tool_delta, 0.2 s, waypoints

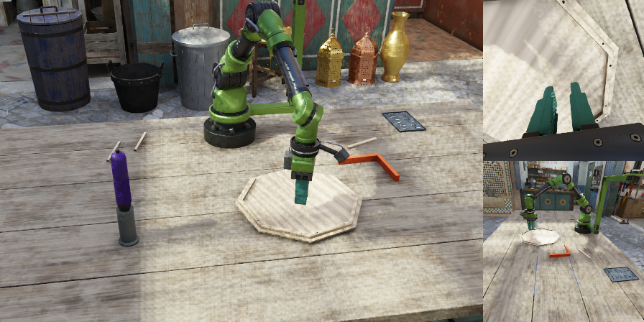R 151 695 1041, 0 100 0, -20 0 -98, 22. Camera 1527, 0 50 87, 100 -1 0

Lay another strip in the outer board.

R516450492500500490504
